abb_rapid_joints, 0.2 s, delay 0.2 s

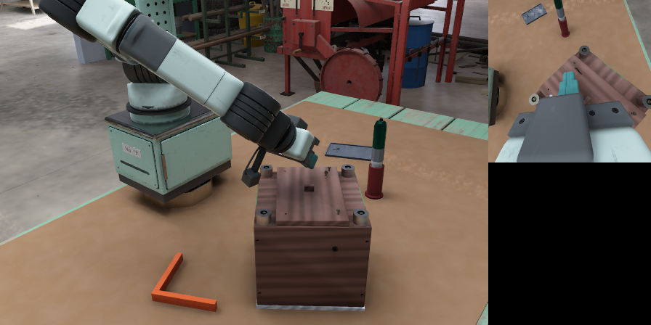R joints 60 59 60 104 -1 50 -102, 453 -31 241, 0 75 -66, 100 0 0, 0. Camera 890 -694 634, -61 66 -45, 75 66 -4
MoveAbsJ [60.4,59.0,59.7,104.4,-1.0,49.7,-101.8], vmax, fine, tool0;
g_MoveTo 0.0;

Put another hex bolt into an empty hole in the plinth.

MoveAbsJ [50.0,41.3,51.9,111.1,-2.9,38.2,-83.1], vmax, fine, tool0;
g_MoveTo 15.0;
